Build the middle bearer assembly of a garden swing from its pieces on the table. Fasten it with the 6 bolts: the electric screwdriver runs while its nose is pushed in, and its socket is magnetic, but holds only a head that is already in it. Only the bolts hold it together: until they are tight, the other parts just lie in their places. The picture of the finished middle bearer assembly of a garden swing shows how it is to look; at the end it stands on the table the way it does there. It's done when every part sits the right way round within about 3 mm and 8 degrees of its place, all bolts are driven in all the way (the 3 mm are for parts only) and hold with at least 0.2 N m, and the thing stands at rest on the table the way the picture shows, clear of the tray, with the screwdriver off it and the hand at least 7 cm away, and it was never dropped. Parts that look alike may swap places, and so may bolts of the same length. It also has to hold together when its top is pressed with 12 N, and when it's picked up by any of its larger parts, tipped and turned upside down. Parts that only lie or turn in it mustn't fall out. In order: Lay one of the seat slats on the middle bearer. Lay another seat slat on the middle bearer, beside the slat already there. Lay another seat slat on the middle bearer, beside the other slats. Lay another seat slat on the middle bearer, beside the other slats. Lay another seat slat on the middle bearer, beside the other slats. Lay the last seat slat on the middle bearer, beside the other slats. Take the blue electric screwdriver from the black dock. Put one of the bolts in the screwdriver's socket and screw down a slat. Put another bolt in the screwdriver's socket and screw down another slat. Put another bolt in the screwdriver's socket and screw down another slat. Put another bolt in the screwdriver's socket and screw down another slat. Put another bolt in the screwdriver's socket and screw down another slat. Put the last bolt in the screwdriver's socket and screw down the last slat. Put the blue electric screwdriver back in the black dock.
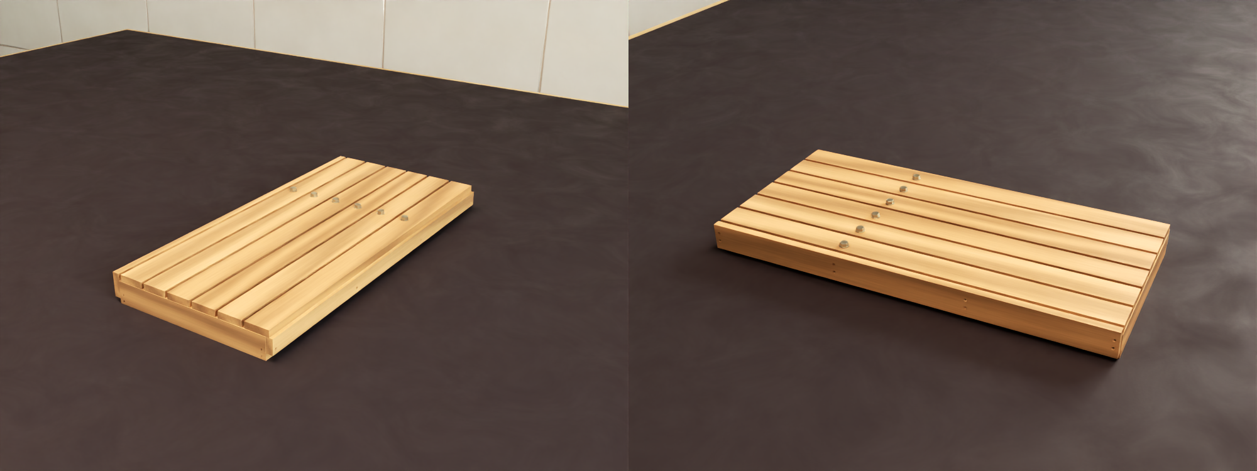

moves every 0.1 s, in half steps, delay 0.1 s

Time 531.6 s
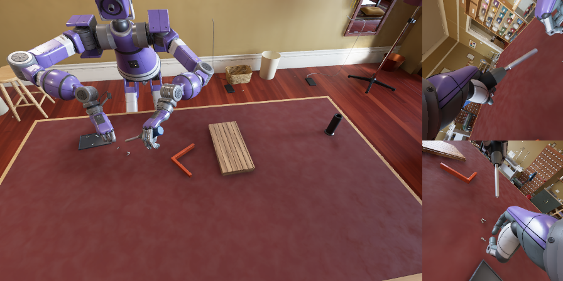C547 R387685423501600501555500417001t518535606i519559608m506544571r490540565e303617464 L445663395511585449565533569000t519435614i522428625m505456621r488437620e489643501

Rm500500502 Lm500502499
Rm500500502
Rm500500502
hold
Li499506499
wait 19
Lt502486491
hold
hold
Lt502485490i500505500
hold
hold
hold
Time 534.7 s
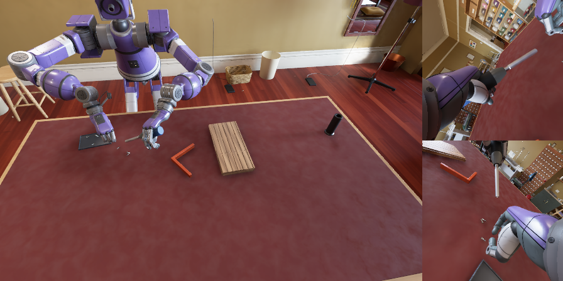C547 R387685423501600501555500417002t518534606i519560608m506543574r490540566e303617464 L445663395511585449565533569000t518435615i522427625m504456621r488437620e489643501

hold
hold
Li500507499m500502500
hold
hold
Li499506499m501502498
Lm501503498
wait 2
Lt502485489
Lm500504498
hold
Lt501486490
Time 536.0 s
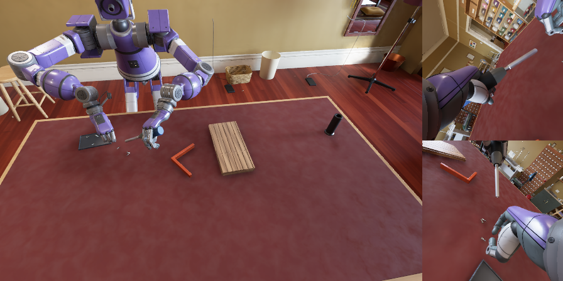C547 R387685423501600501555500417002t518534606i519560608m506543574r490540566e303617464 L445663395511585449565533569000t519435614i521428625m505456621r488437620e489643501

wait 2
Lt501481490i500508498m500508497r500503500
hold
Li500508499m500506498r500503500
Lt503477485i500507499m501503499r500503499
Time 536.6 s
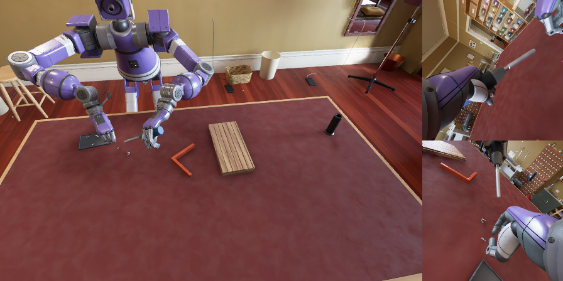C547 R387685423501600501555500417002t518534606i519560608m506543574r490540566e303617464 L445663395511585449565533569000t518439618i521428624m504457622r488440620e489643501

Lt504474483r500502500
Lm500506497
Lm500508496r500498501
Lt502474482i500507500m499510495r500496501
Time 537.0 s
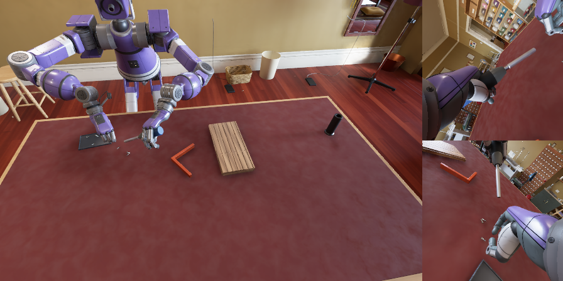C547 R387685423501600501555500417002t518534606i519560608m506543574r490540566e303617464 L445663395511585449565533569000t520439619i522428624m507454623r488442620e489643501

hold
Lm500507497r500501500
Li500509499r500504499
Lt502474482r500503499
R498502498 Lm500508496r500498501
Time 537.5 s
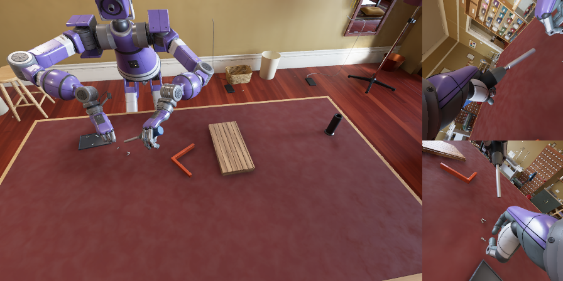C547 R387685423501600501555500417002t518534606i519560608m506543574r490540566e303617464 L445663395511585449565533569000t519438618i522426625m505455623r488440621e489643501

R494510494500502500500 Li499508499m500509495r500496501
R489520491498502502500 Lm500508496
R487524485498504502500 Lm501505498r500500499
R487524483498504502500 Lt503474481r500504499
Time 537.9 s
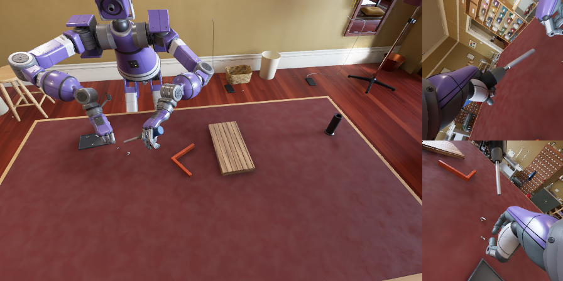C547 R386687421500600500555500416002t518534606i519560608m506543574r490540566e303618464 L445663395511585449565533569000t518438618i521427624m504456622r488438621e489643501

R487522489 Lm500507496
R491514493
Lr500497501
Lm500508496r500495501
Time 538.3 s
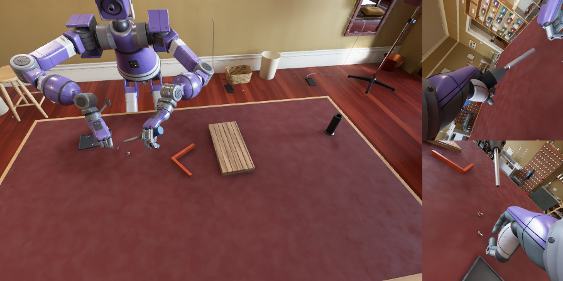C547 R383691418499600500553500415002t518534606i519560608m506543574r490540566e303620464 L445663395511585449565533569000t519437617i521426624m505455622r488442620e489643501

Lt502475482
Lr500502499
Lm501505498r500505498
hold
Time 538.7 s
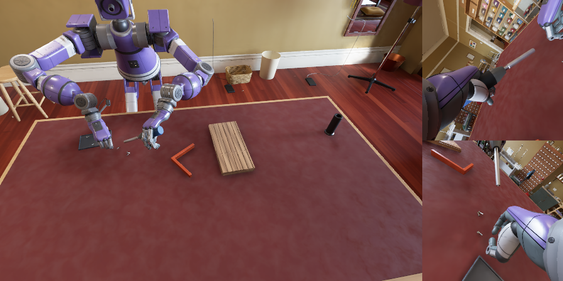C547 R383691418499600500553500415002t518534606i519560608m506543574r490540566e303620464 L445663395511585449565533569000t519437617i521426624m504456622r488438621e489643501

Lt503474482m500507497r500502500
Lm499511494r500500501
Lt501474481i500508500r500498501
Lt502473480m500508496r500495502
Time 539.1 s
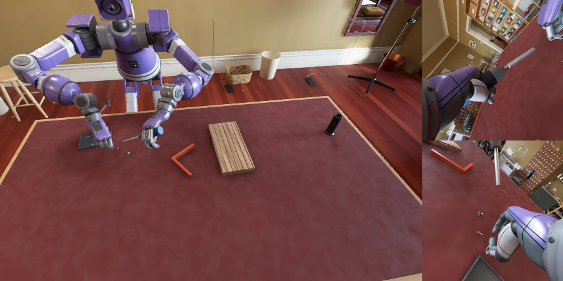C547 R383691418499600500553500415002t518534606i519560608m506543574r490540566e303620464 L445663395511585449565533569000t520437618i521426624m505455623r488442620e489643501

Lm500505498
Li500510499m501504499r500499500
Li500511499
Lm501506497r500502499
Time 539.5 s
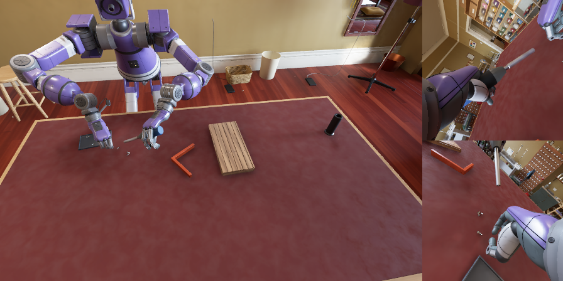C547 R383691418499600500553500415002t518534606i519560608m506543574r490540566e303620464 L445663395511585449565533569000t519436617i522425625m504456623r488438622e489643501

Li500509499m500510494r500503499
Lm499511493
Lm500509495r500501500
Lt502473480m501505498r500498501
